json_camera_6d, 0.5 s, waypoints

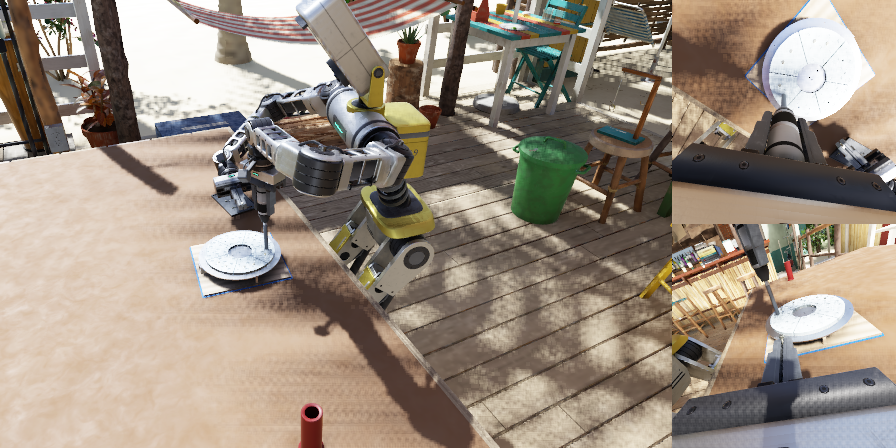R -277 -57 1499, 39 68 -62, -92 25 -30, 2. L -185 -43 1313, -4 83 55, -81 -35 47, 33. Base. Camera 873, 4 -83 -55
{"right": {"position": [-0.277, -0.057, 1.499], "rotation": [0.048, -0.686, -0.726, -0.921, 0.251, -0.298], "gripper": 0.002}, "left": {"position": [-0.185, -0.043, 1.313], "rotation": [-0.583, 0.431, -0.689, -0.812, -0.346, 0.471], "gripper": 0.033}, "base": [0.000, 0.000, 0.000]}

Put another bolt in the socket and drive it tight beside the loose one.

{"right": {"position": [-0.267, -0.043, 1.474], "rotation": [0.087, -0.763, -0.641, -0.913, 0.197, -0.359], "gripper": 0.000}, "left": {"position": [-0.185, -0.040, 1.315], "rotation": [-0.584, 0.433, -0.687, -0.811, -0.348, 0.470], "gripper": 0.023}, "base": [0.000, 0.000, 0.000]}
